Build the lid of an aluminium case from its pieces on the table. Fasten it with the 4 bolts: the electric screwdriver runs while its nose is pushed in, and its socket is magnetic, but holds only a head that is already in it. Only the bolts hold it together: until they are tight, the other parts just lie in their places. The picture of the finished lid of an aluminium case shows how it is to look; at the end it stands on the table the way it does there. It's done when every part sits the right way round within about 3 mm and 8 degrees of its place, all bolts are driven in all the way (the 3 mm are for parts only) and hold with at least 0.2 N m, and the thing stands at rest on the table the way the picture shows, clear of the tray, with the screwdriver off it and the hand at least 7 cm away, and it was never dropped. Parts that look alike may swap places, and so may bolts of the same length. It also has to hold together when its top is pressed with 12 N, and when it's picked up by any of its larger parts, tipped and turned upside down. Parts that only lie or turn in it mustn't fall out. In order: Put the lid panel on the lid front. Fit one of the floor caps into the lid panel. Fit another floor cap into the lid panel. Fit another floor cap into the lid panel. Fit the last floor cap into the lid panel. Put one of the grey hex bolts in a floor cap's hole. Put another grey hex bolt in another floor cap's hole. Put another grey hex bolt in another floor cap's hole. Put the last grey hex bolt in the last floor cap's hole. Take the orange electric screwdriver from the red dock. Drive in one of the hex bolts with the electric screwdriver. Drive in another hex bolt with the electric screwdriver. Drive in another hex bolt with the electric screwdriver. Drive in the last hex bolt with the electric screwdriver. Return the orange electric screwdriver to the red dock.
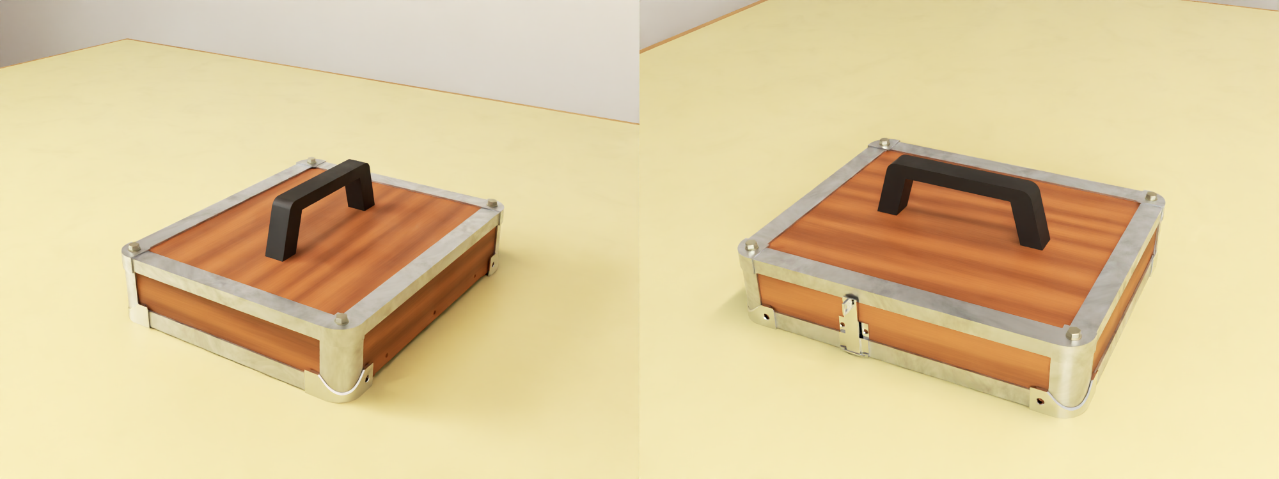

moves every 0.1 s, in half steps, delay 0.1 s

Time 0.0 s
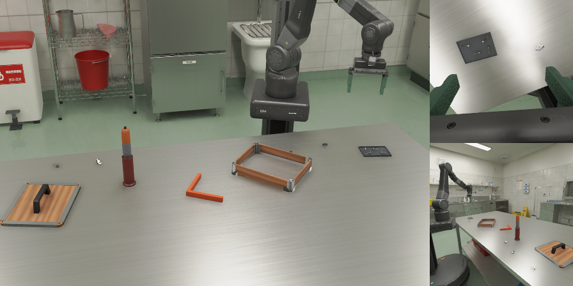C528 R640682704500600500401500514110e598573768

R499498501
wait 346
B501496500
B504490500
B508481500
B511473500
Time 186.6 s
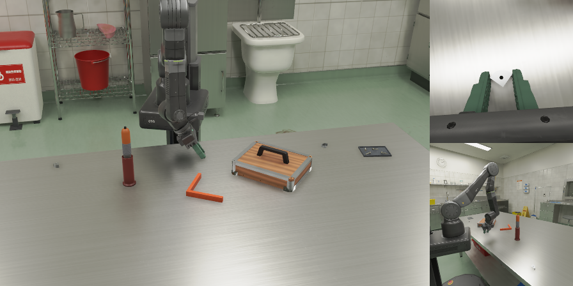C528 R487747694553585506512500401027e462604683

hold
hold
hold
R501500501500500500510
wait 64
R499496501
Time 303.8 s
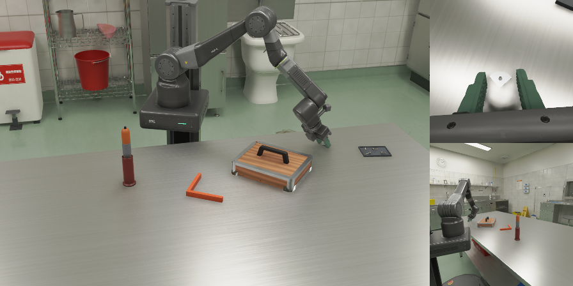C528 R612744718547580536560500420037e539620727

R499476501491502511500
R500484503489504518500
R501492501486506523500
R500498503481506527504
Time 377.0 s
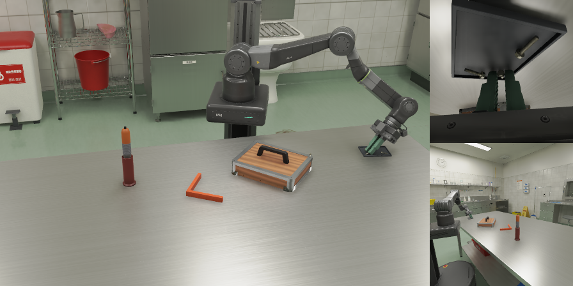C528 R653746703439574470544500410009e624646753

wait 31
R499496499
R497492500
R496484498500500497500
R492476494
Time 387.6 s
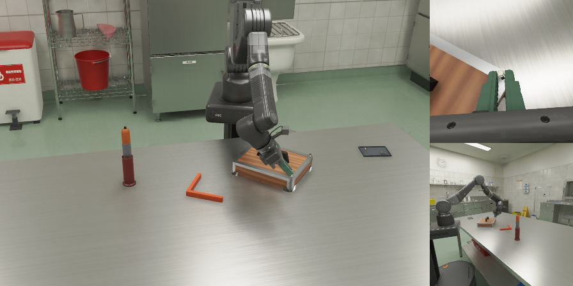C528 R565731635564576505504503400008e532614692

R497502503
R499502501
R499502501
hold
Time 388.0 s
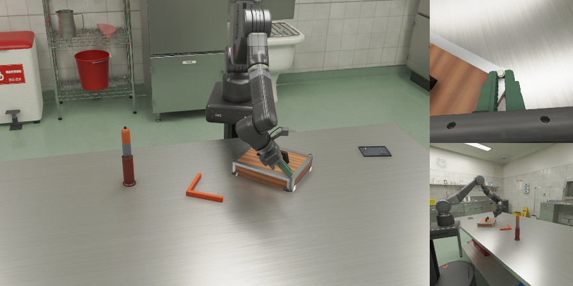C528 R565731635564576505504503400008e532614692

hold
hold
hold
hold
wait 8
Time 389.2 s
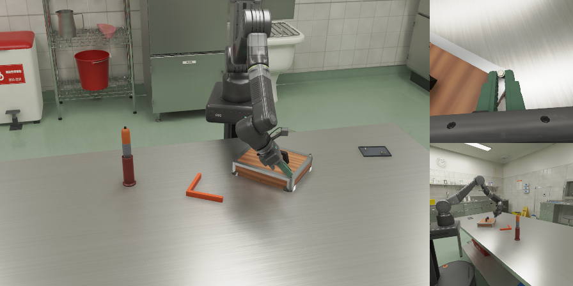C528 R564731635565576505504503400008e532614692

hold
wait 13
R500500500
hold
R500498500
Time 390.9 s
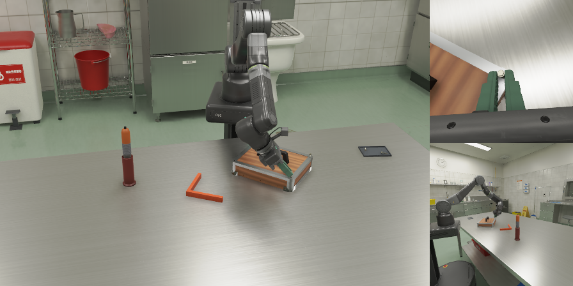C528 R565732635564576505504503400008e532614692

hold
hold
hold
R499500501
hold
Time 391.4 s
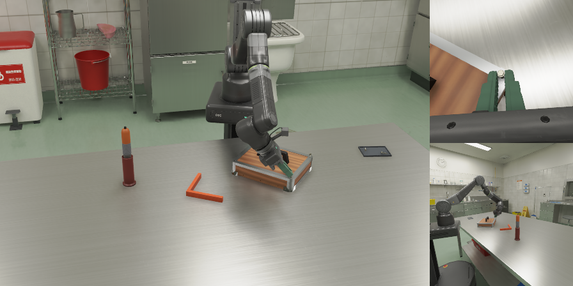C528 R565731634564576505504503400008e532614692

hold
R500498503
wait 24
R499500501
hold
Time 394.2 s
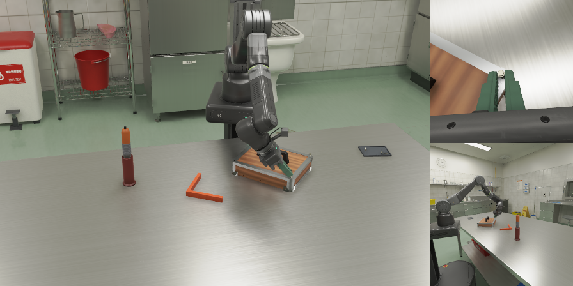C528 R565732634564576505504503400008e532614692

R499500501
R499500501
R499502501
hold
hold
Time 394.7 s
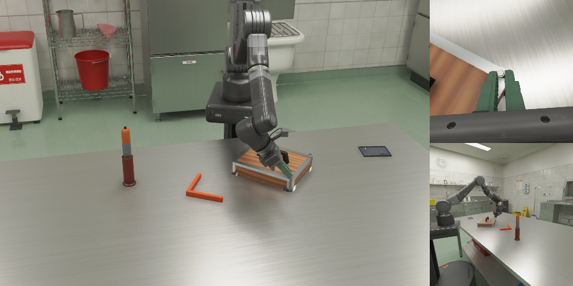C528 R564732634564576505504503400008e532615692

R500498503500500500500
hold
hold
hold
R499498501
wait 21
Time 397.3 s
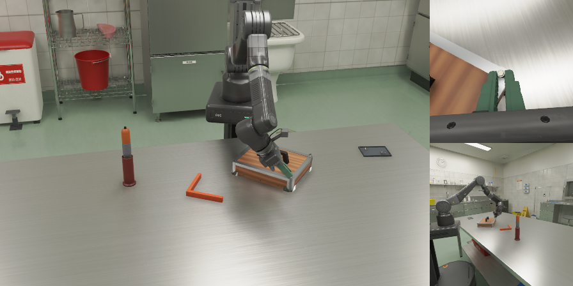C528 R564732634564576505504503400008e532615692

hold
R499500501
hold
hold
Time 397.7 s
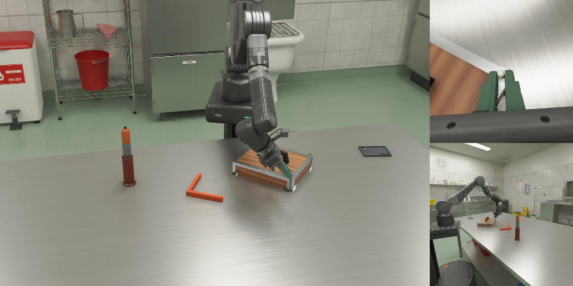C528 R564733634564576505504503400008e532615691

hold
hold
hold
hold
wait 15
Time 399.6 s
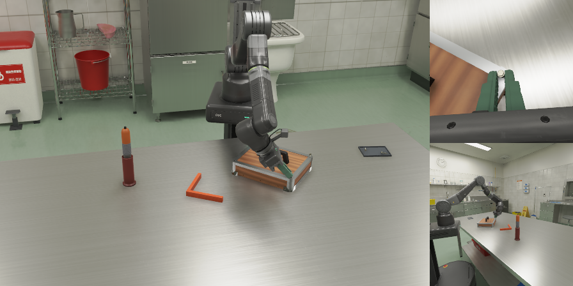C528 R564733634564576505504503400008e532615691

hold
hold
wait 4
R497500503500500500508
hold
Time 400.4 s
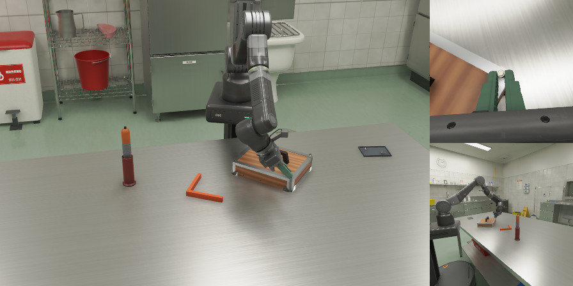C528 R564733635565576505504503400008e532615691

hold
R499498501
hold
hold
hold
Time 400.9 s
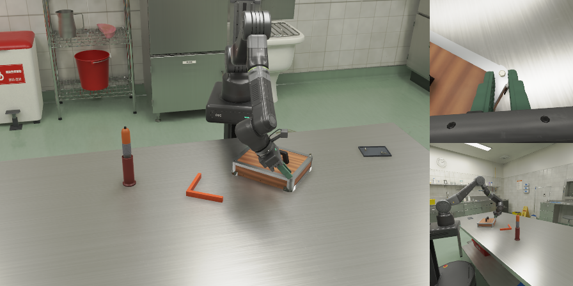C528 R564733634564576505504503400016e532615691

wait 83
R499496501
R499492501
R501486501
R507480505
R514476509
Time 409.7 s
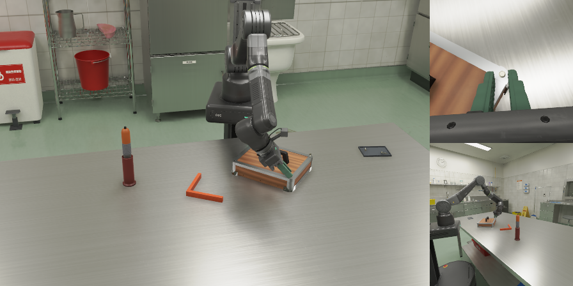C528 R564731634564576505504503400016e532614692

R529474520499502499500
R548474532499502499503
R565480549500502497500
R576484555499504496500
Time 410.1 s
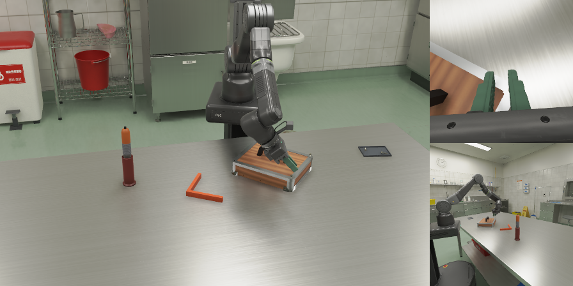C528 R572726639565576504503503400016e537608698

R582486556499504496500
R585486556499504496503
R586488557500504497495
R584492559500504497500
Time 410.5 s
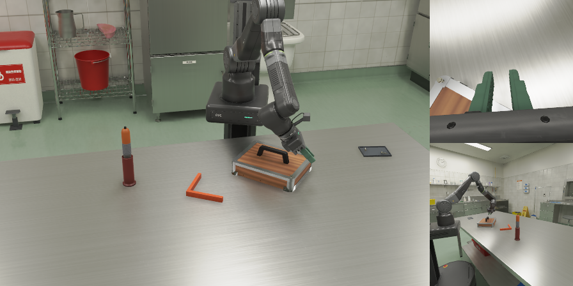C528 R590724651567574501500502400019e547602705

R583494560499504496500
R580498560499504496504
R580498560499504496500
R582500559499504496500
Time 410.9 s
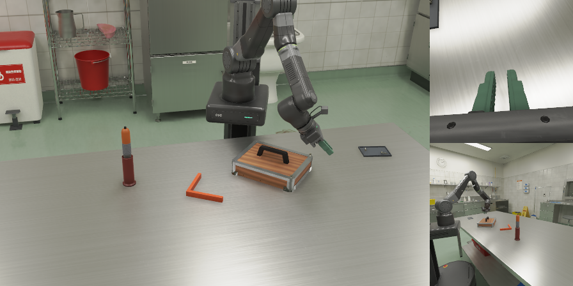C528 R606723662569573499497502400013e554600710

R582500559499504496500
R582500556499504496500
R580502560499504496500
R580504563499504496500
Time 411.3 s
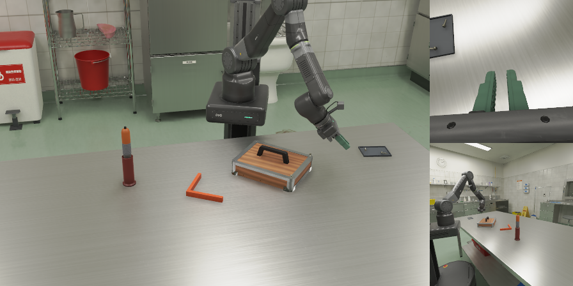C528 R625723673571571496494501400013e564598716

R580504560
R582508559499504496500
R580516557499504496500
R575524557499504496500
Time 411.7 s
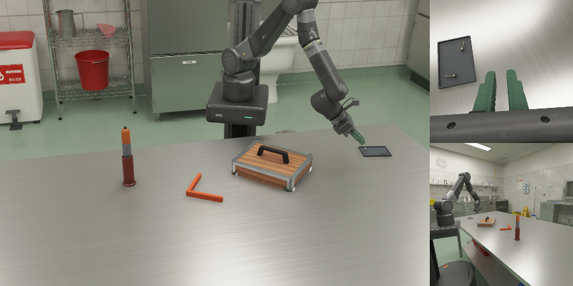C528 R642725686572569494491501400013e575600723

R573530555499504496500
R571536552
R568542546500502497500
R560544537499504496500
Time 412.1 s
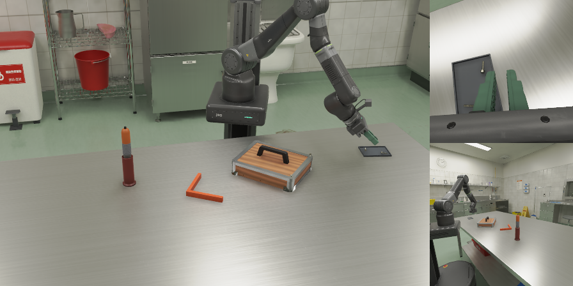C528 R661733698573567491488500401013e589608728

R542540527
R526530517
R511520509
R503512503
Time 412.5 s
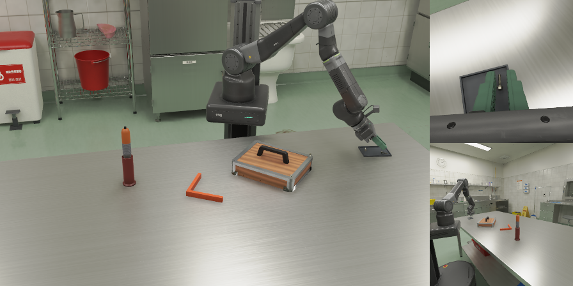C528 R670741703574566490486500401013e596615727

hold
R499500501
hold
hold
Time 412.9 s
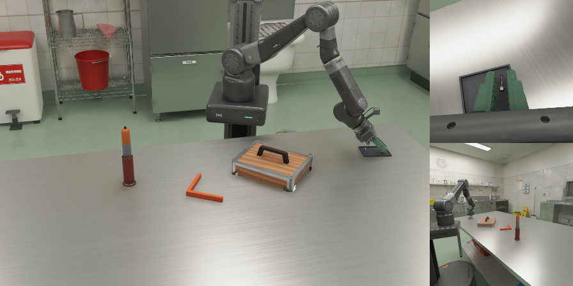C528 R670742703574566490486500401013e596615727

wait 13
R497500500
R496502501
R494504502500502500500
R496506504
R497508503
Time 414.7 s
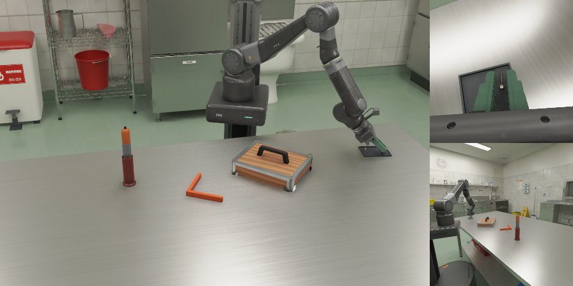C528 R669743704574566489486500401013e596616726

R499508501
R499508501
R499506501
hold
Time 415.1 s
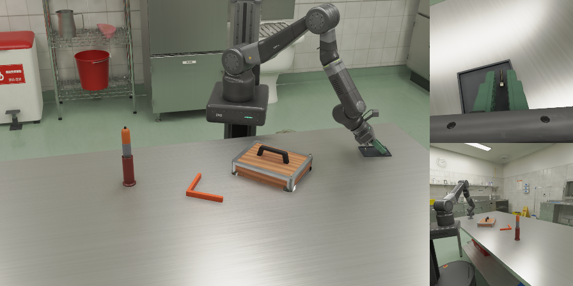C528 R669745704574566489486500401013e597618726

R497500500
R497500503
hold
hold
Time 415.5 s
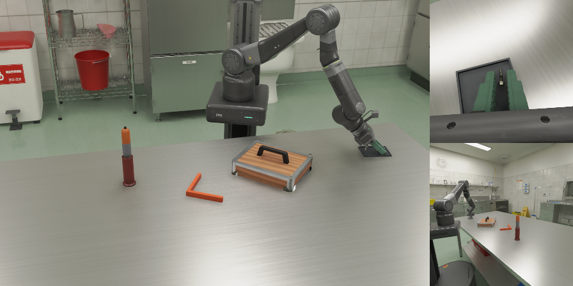C528 R669746704574566489486500401013e597618725

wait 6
R499498501500502500500
hold
hold
hold
